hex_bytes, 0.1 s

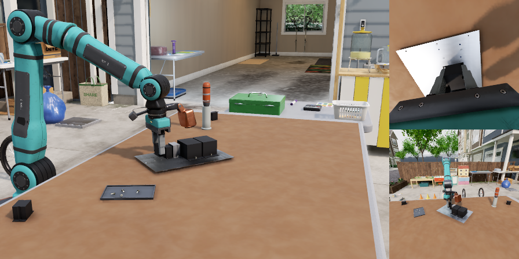R -128 434 1415, 3 100 2, -49 0 87, 35. Camera 475, 0 25 97, 100 0 0

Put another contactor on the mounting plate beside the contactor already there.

7F77FF822800800800FEE
